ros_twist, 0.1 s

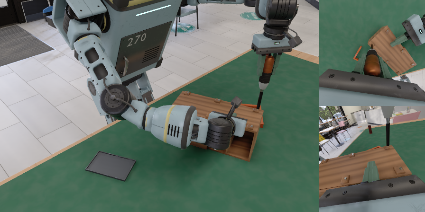R 546 -6 151, -32 88 -35, 94 35 1, 0. L 577 99 297, 1 0 -100, -57 -82 0, 33. Base. Camera 945 -726 752, -59 56 -58, 69 72 -1

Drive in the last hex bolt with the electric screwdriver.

right_twist: {linear: {x: 0.000, y: 0.000, z: 0.000}, angular: {x: 0.00, y: 0.00, z: 0.00}}
right_gripper: {position: 0.000}
left_twist: {linear: {x: 0.000, y: 0.000, z: 0.000}, angular: {x: 0.00, y: 0.00, z: 0.00}}
left_gripper: {position: 0.023}
cmd_vel: {linear: {x: 0.000, y: 0.000}, angular: {z: 0.00}}
